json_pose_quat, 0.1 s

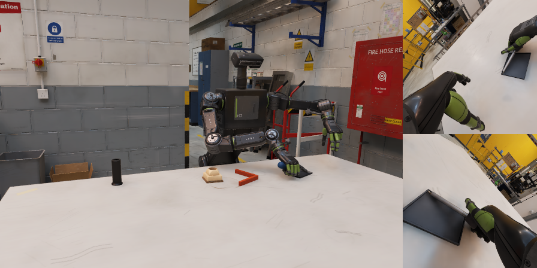R 555 2 -5, 14 -4 -99, 96 26 12, 0, tips 64 96 79, 21 45 87, 5 39 82, -11 37 77, -29 44 74. L 500 268 122, 0 0 -100, -97 26 1, 96, tips 15 11 123, 23 -104 125, 6 -104 125, -10 -40 66, -21 -40 60. Base. Camera 1670 -854 468, -92 33 -19, 34 94 1
{"right": {"position": [0.555, 0.002, -0.005], "rotation": [0.066, 0.609, 0.790, 0.025], "gripper": 0.000, "thumb": [0.064, 0.096, 0.079], "index": [0.021, 0.045, 0.087], "middle": [0.005, 0.039, 0.082], "ring": [-0.011, 0.037, 0.077], "little": [-0.029, 0.044, 0.074]}, "left": {"position": [0.500, 0.268, 0.122], "rotation": [0.001, 0.609, -0.794, -0.003], "gripper": 0.096, "thumb": [0.015, 0.011, 0.123], "index": [0.023, -0.104, 0.125], "middle": [0.006, -0.104, 0.125], "ring": [-0.010, -0.040, 0.066], "little": [-0.021, -0.040, 0.060]}, "base": [0.000, 0.000, 0.000]}

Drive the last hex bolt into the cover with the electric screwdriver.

{"right": {"position": [0.554, 0.006, -0.007], "rotation": [0.071, 0.609, 0.790, 0.018], "thumb": [0.063, 0.096, 0.080], "index": [0.021, 0.043, 0.082], "middle": [0.005, 0.040, 0.076], "ring": [-0.012, 0.037, 0.071], "little": [-0.029, 0.044, 0.072]}, "left": {"index": [0.024, -0.104, 0.125], "middle": [0.006, -0.105, 0.125]}}
